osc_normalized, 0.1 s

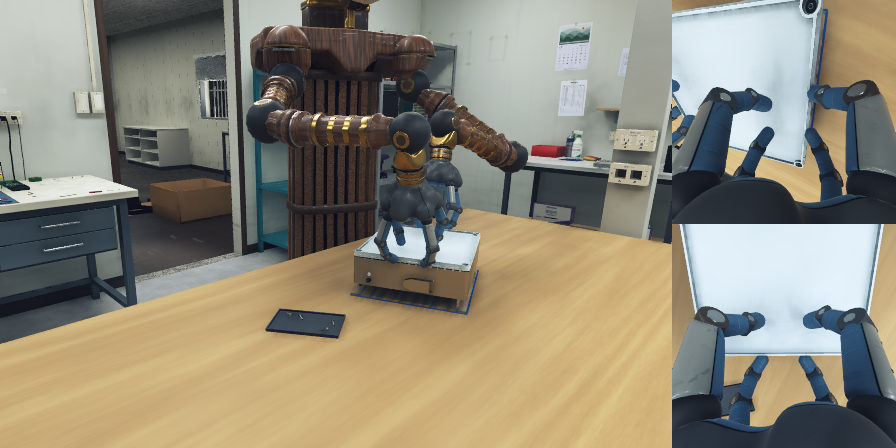R 784 -135 884, -24 22 -95, 97 7 -23, 78, tips 0 -49 179, 50 0 178, 0 48 178, -49 -1 178. L 608 28 886, 22 -21 -95, -98 -5 -21, 72, tips 0 56 179, 36 0 175, 0 -35 175, -52 10 178. Base. Camera 1654 -654 1198, -91 34 -25, 35 94 1

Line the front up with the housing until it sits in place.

[0.000, 0.000, 0.000, 0.000, 0.000, 0.000, 0.36, 0.000, 0.000, 0.000, 0.000, 0.000, 0.000, 0.000, 0.007, 0.005, 0.000, 0.000, 0.000, 0.004, 0.000, -0.008, 0.000, 0.000, 0.000, 0.42, 0.000, 0.000, 0.000, 0.000, 0.000, 0.000, 0.000, -0.005, 0.006, 0.000, 0.000, 0.000, 0.000, 0.000, 0.000]
